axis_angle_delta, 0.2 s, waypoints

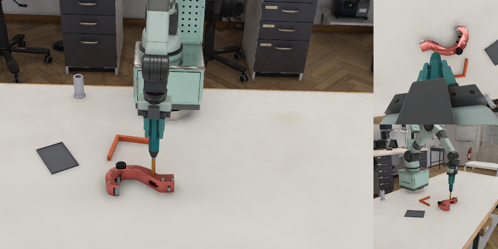R 467 -47 205, 0 0 -100, -8 -100 0, 32. Camera 1730 -38 1091, -83 6 -56, 4 100 5

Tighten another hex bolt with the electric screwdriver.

position: -0.1 0.0 -1.0; rotation: 0.46 -0.88 0.08 0.3; gripper: 0.0
